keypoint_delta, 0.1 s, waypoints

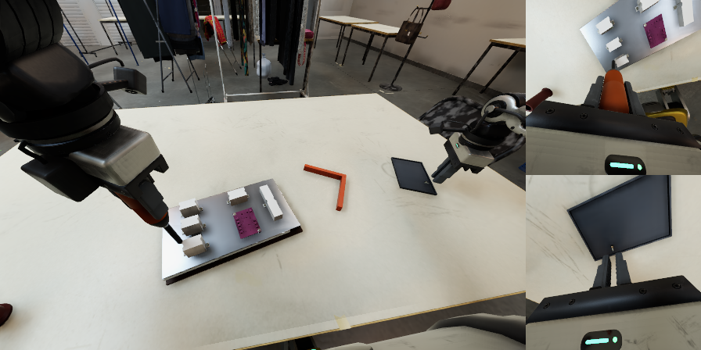R 519 377 356, 0 100 0, 41 0 91, 10. L -165 205 142, -3 100 5, 94 4 -34, 34. Base. Head -8 46. Camera 415, 0 72 70, 100 0 0

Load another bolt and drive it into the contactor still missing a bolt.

R498500500500500500500500500 L500500502468499512532501488 B500500500 E502500
